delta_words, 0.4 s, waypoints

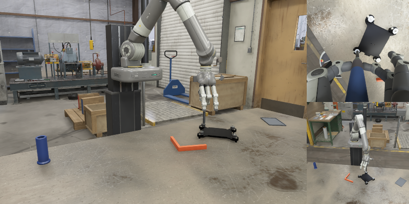R 279 276 1179, 2 100 -1, 7 -2 -100, 22, tips 0 -26 157, 30 94 176, 0 20 160, -30 94 176. Base. Camera 426, 0 22 98, 100 0 0

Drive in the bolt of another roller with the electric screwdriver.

R left 2 down 3 away 2 tipleft 1 close 15t500515493m500475485r500500500 B500500500
